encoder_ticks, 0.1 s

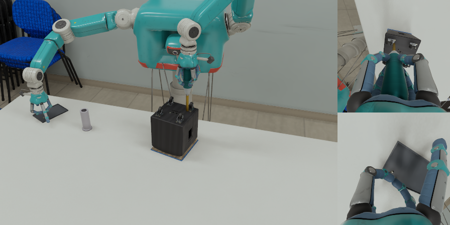R joints 21 81 -43 74 -91 65 40, 362 -635 787, 0 0 -100, -71 71 0, 0, tips 0 -8 107, 91 0 113, 0 4 105, -89 0 114. L joints 139 35 -129 100 -35 53 90, 424 95 1069, 1 0 -100, 79 61 0, 26, tips 0 20 122, 20 0 122, 0 -20 122, -21 0 122. Torso joints 458. Base. Camera 1589 264 1693, -82 -17 -55, -20 98 -1
2287,2969,1557,2889,1015,2785,2498,0,0,-8,107,91,0,113,0,4,105,-89,0,114,3625,2448,575,3190,1654,2656,3070,26,0,20,122,20,0,122,0,-20,122,-21,0,122,458,0,0,2048

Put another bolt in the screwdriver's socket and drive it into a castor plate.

2293,2965,1557,2884,1013,2790,2722,10,0,-12,112,96,0,109,0,12,111,-94,0,110,3620,2445,573,3191,1652,2652,3070,11,0,-10,102,-21,3,86,2,21,88,20,3,88,458,0,0,2048
